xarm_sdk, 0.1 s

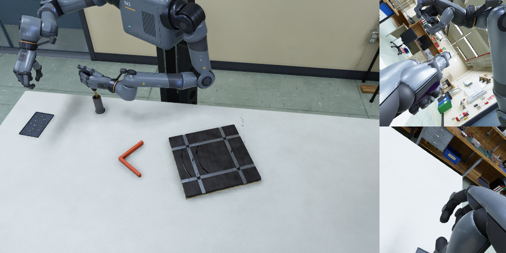R 609 -150 274, 0 1 -100, 95 32 0, 12, tips 17 27 107, 26 66 109, 6 44 74, -13 40 67. L 370 -127 223, -34 -93 17, -94 33 -8, 0, tips 68 -95 79, 25 -56 88, 6 -49 83, -14 -51 84. Base. Camera 1050 944 1087, -55 -41 -73, -59 81 0
right.set_servo_cartesian([609.3, -150.1, 273.5, 179.9, -0.3, 108.8])
right.set_gripper_position(104)
right.move_thumb(17.4, 26.5, 107.4)
right.move_index(25.7, 65.9, 108.7)
right.move_middle(5.6, 43.6, 74.4)
right.move_ring(-13.1, 40.1, 66.5)
left.set_servo_cartesian([369.8, -127.5, 223.3, -24.8, -79.2, 95.2])
left.set_gripper_position(0)
left.move_thumb(67.6, -94.8, 79.2)
left.move_index(25.3, -55.9, 88.3)
left.move_middle(5.6, -49.0, 82.9)
left.move_ring(-13.7, -51.4, 84.4)
base.move(0.0, 0.0, 0.0)

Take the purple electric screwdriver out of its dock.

right.set_servo_cartesian([609.0, -150.0, 273.7, 179.9, -0.3, 108.8])
right.set_gripper_position(107)
right.move_index(25.9, 66.0, 108.7)
right.move_middle(5.6, 43.6, 73.8)
right.move_ring(-13.3, 40.0, 66.0)
left.set_servo_cartesian([370.6, -128.4, 259.1, -25.7, -79.2, 96.1])
left.move_thumb(67.2, -95.3, 79.3)
left.move_index(25.4, -54.5, 85.5)
left.move_middle(5.6, -48.3, 80.1)
left.move_ring(-13.8, -51.0, 83.0)
